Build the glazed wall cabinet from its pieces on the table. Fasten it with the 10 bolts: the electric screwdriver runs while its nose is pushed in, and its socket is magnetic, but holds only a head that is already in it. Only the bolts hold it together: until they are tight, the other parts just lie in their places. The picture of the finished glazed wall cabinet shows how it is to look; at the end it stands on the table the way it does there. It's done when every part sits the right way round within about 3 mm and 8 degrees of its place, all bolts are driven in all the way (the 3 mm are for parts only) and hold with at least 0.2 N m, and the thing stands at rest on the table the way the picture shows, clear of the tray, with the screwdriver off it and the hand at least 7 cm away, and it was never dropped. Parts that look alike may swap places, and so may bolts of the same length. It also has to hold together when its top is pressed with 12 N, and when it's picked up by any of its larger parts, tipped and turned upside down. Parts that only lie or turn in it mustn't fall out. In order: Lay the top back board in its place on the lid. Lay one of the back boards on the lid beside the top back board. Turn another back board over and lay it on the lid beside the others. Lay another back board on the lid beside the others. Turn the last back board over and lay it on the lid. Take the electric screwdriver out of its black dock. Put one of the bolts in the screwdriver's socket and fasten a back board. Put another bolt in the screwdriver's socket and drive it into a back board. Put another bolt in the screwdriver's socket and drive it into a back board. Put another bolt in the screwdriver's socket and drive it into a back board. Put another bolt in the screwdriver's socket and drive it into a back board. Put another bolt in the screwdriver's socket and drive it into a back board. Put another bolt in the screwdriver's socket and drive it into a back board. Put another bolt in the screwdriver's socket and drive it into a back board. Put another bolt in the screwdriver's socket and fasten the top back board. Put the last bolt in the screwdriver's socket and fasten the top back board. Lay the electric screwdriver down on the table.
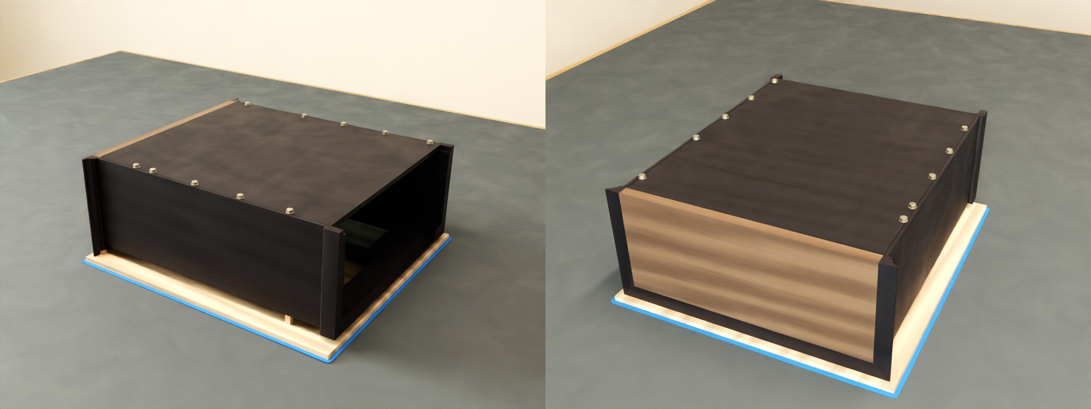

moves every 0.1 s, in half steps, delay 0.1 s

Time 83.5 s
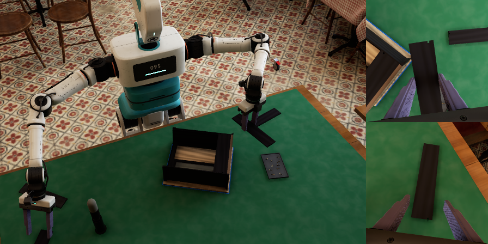C545 R350841428492588454401499516079e349754529 L572809547501600502581498558052e590742620

L405504463499546502500
L404500465499546502500e479484436
L403496469501544503500
R500502500 L403496469501544503500
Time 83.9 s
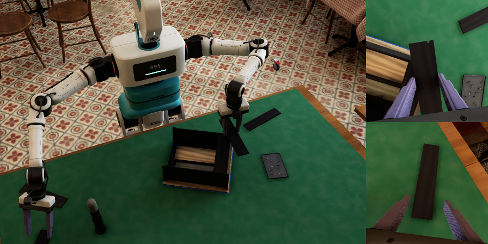C545 R350841428492588454401499516079e350754529 L550810539501600502597498526052e586740605

L405500468499544502500
L410502467499542502500
L427506471499534502500
L448512478499526502500e473500461
